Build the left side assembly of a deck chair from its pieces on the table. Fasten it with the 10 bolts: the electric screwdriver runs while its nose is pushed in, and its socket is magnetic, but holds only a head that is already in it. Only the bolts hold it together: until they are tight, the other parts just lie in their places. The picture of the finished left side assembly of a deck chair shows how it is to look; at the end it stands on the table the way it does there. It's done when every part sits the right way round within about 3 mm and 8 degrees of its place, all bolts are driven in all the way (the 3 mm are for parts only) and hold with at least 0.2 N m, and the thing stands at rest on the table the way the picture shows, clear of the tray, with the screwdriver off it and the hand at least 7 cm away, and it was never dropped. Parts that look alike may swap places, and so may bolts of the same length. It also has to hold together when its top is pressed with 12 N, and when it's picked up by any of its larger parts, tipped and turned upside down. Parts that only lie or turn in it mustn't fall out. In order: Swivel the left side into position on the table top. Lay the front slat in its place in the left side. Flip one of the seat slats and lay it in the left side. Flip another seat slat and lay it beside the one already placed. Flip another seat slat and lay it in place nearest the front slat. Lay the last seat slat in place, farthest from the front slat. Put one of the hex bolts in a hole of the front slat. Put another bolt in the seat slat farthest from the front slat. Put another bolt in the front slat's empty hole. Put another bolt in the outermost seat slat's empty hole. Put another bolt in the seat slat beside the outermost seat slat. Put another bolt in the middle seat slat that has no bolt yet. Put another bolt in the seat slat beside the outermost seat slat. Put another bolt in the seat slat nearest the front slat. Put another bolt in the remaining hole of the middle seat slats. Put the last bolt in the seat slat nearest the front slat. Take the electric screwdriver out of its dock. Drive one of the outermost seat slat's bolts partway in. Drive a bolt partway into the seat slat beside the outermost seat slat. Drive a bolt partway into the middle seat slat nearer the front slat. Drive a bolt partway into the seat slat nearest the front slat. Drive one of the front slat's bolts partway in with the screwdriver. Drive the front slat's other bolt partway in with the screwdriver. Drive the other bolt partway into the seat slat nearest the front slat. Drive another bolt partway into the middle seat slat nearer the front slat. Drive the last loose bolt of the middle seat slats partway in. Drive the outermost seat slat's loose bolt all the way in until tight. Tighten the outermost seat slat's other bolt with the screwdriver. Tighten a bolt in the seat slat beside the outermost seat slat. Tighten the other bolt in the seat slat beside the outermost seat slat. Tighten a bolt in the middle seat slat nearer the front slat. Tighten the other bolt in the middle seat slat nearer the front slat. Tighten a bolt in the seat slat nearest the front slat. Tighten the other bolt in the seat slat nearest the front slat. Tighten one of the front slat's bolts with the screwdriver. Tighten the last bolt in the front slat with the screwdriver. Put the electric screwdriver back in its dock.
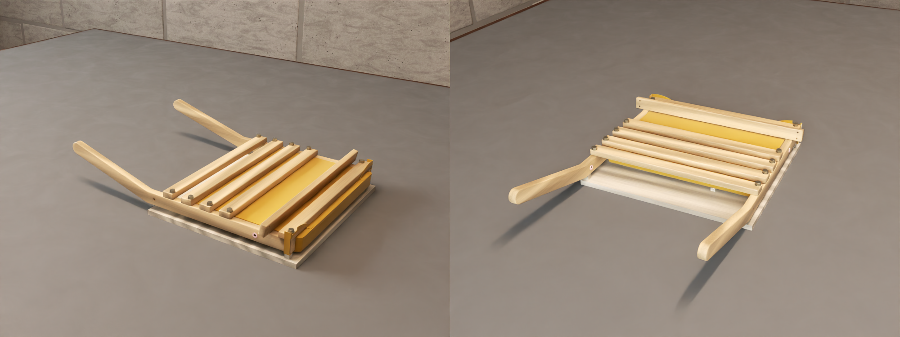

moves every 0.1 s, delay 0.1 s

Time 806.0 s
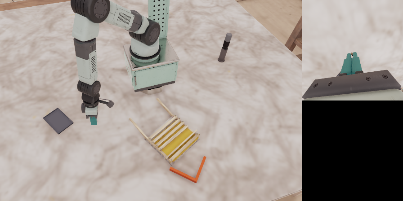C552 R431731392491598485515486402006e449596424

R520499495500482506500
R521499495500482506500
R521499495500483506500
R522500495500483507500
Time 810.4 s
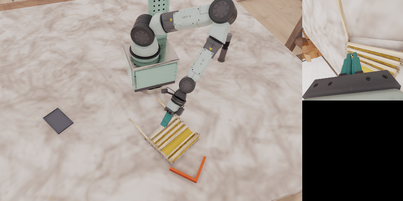C552 R516729389455578456542562566006e573621456

R519501505506487511500
R519501505506487511500
R518501505506487511500
R517501505506487512500
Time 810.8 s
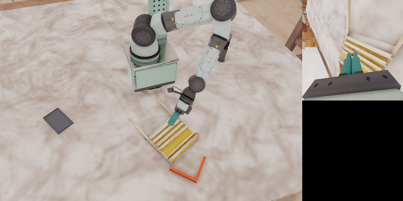C552 R524730391451574453516560578006e576622464

R516501505506487512500
R516501506507488511500
R517501506507488512500
R516501506507488512500
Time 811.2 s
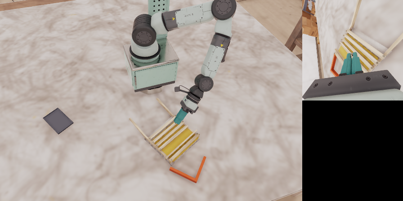C552 R533730394447569450487551585006e577624470

R515502507507488512500
R515502508507488512500
R513502507507489512500
R514502507508489513500
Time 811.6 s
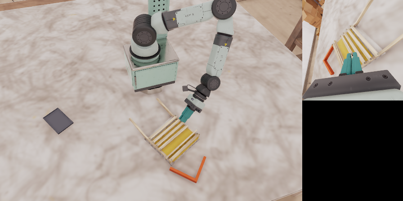C552 R539731397445565448465539585006e578625472

R514502507508489512500
R515502507508489512500
R515501507508489513500
R514501507508490513500
